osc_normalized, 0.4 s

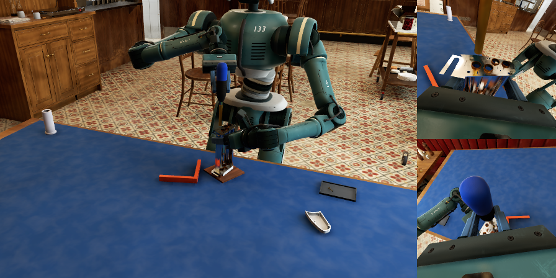R 425 40 318, 66 38 -64, 50 -87 0, 34. L 406 47 136, -42 -84 -34, -90 44 0, 75. Base. Camera 1423 456 670, -81 -37 -44, -42 91 1

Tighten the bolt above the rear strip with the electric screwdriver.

[0.030, -0.020, -0.007, 0.000, 0.000, 0.000, 1.00, 0.000, 0.000, 0.000, 0.000, 0.000, 0.000, -0.31, 0.000, 0.000, 0.000]
